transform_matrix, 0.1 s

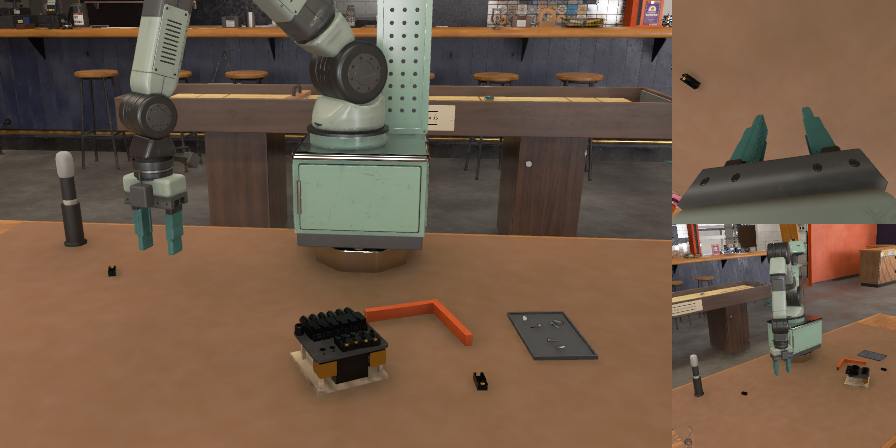R 256 -333 110, 0 0 -100, 28 96 0, 50. Camera 1282 79 502, -94 -10 -32, -10 99 0
matrix: -0.959 0.282 0.002 0.256 0.282 0.959 0.000 -0.333 -0.002 0.000 -1.000 0.110; gripper: 0.050

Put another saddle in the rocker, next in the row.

matrix: -0.809 0.587 0.001 0.228 0.587 0.809 0.000 -0.374 -0.001 0.001 -1.000 0.109
